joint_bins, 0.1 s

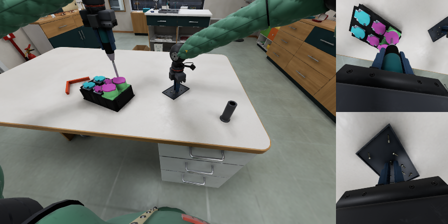R joints 118 15 -129 98 -64 59 126, 766 33 15, 0 0 -100, -86 -51 0, 11. L joints 104 60 -79 112 105 -108 55, 673 330 273, 0 0 -100, 0 -100 0, 36. Torso joints 456. Base. Camera 143 13 456, 69 8 -72, 12 -99 0

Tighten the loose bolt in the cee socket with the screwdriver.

128 128 128 128 128 128 128 26 128 129 129 133 130 129 132 69 128 128 128 128
